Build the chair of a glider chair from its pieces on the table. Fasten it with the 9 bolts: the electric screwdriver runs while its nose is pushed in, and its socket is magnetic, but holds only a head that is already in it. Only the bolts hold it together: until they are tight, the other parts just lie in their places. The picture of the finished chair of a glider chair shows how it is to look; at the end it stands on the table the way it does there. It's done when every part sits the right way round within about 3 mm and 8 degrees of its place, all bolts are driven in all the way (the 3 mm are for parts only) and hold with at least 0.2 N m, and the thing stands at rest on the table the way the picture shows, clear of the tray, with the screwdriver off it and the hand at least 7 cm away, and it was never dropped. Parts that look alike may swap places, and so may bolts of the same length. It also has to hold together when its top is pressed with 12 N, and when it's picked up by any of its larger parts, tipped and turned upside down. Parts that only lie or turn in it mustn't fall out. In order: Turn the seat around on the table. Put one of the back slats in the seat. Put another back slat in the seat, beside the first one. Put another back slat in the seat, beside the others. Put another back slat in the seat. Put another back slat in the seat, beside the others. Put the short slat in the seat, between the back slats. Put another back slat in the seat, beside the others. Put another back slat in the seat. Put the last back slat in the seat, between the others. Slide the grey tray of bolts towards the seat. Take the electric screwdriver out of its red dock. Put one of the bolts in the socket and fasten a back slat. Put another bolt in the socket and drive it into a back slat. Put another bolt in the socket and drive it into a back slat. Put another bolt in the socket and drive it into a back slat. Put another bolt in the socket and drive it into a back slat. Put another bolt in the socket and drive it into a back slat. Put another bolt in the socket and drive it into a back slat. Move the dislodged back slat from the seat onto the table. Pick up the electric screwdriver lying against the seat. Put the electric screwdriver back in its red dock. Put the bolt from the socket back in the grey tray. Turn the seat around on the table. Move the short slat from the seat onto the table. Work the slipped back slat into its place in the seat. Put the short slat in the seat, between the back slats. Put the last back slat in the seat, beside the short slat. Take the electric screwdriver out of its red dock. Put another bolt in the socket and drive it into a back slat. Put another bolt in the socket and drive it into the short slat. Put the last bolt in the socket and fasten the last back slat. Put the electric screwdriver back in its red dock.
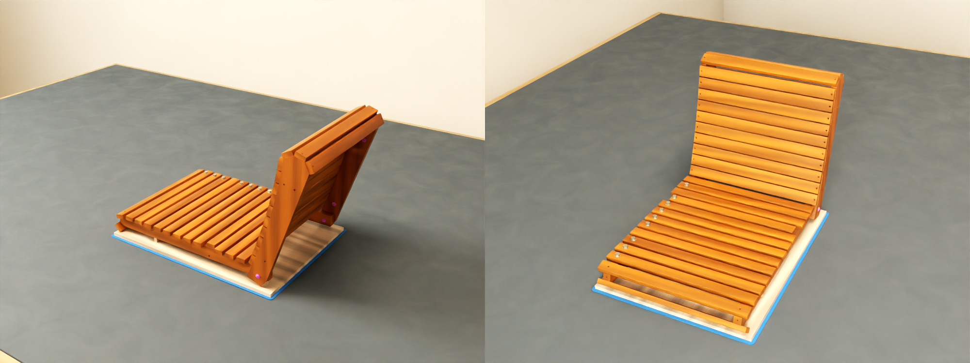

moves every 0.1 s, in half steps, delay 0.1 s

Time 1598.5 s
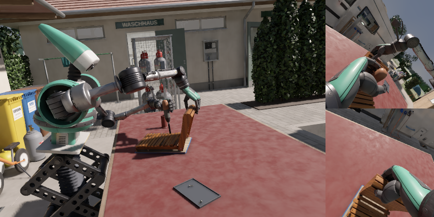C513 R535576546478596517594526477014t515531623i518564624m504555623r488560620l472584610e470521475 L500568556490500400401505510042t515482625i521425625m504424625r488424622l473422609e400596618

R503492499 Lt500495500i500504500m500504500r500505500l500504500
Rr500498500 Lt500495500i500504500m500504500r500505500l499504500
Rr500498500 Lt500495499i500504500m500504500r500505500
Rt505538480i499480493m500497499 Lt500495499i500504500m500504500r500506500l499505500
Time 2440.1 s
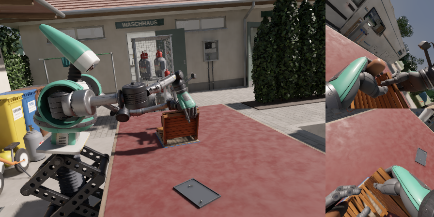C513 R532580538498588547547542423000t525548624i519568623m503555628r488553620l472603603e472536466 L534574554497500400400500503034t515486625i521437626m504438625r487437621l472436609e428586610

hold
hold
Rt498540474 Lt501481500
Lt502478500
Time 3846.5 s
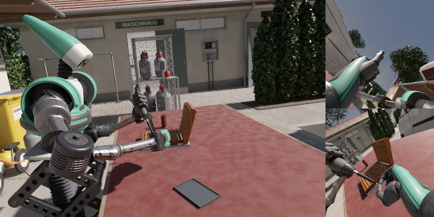C513 R483592496448538577582498557000t518541606i519552607m507545562r490543556l478542551e437556382 L461544506456463418419555519000t566405579i522456577m505461575r489464573l472458575e386604568

R496498499512526486500e456528488
R496498499512526486500
R496500499510524488500
R496500502509522487500e453546503
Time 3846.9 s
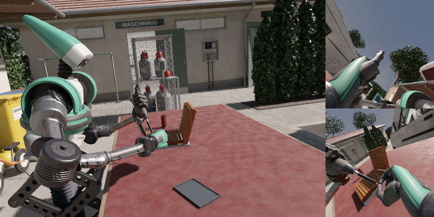C513 R483591497468536588591485540000t518541606i519552607m507545562r490543556l478542551e429561379 L461544506456463418419555519000t566405579i522456577m505461575r489464573l472458575e386604568

R499500502507516490500
hold
hold
hold
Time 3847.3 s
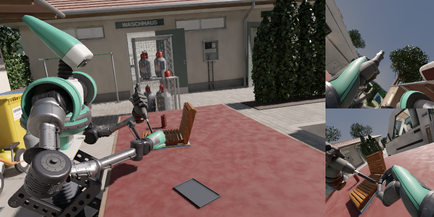C513 R484591497480534592593478528000t518541607i519552607m507545562r490543556l478542551e422567379 L460543506456463418419555519000t566405579i522456577m505461575r489464573l472458575e386604568

hold
R498500499
hold
hold
hold
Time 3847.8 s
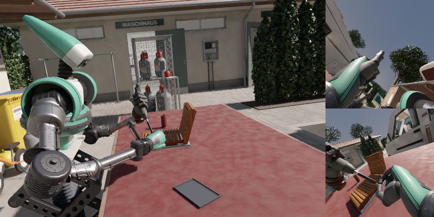C513 R484591497480534592593478529000t518541607i519552607m507545562r490543556l478542551e422568379 L461544506456463418419555519000t566405579i522456577m505461575r489464573l472458575e386604568

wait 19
R499498502501498496500
R502496501504490483500e484536518
R503496502504484472500
R502496501505480467500
R501494503504482472500
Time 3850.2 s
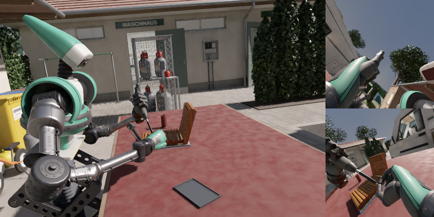C513 R484591497478534591589468533000t518541607i519552607m507545562r490543556l478542551e419573382 L461543506456463418419555519000t566405579i522456577m505461575r489464573l472458575e386604568

R498494503504488483500
R498494503502496494500
R496494502
R496494502
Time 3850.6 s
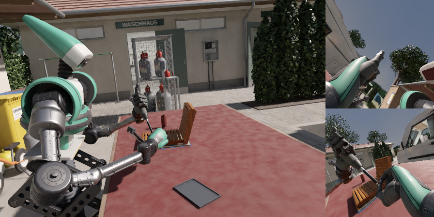C513 R484590498475535590581456540000t518541607i519552607m507545562r490543556l478542551e418578386 L461544506456463418419555519000t566405579i522456577m505461575r489464573l472458575e386604568

R499496502
R502496504
Rt502517489i503485490
R503498502i503485489
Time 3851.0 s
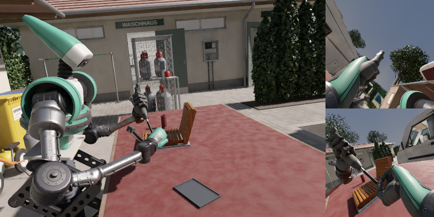C513 R484590498475535590581456540000t518542606i519551607m507545562r490543556l478542551e419578386 L461544506456464418419555519000t566405579i522456577m505461575r489464573l472458575e386604568

R498500499t503517488
Rt502516489i503486490
Rm500500501
R500498500r500500501l500500501
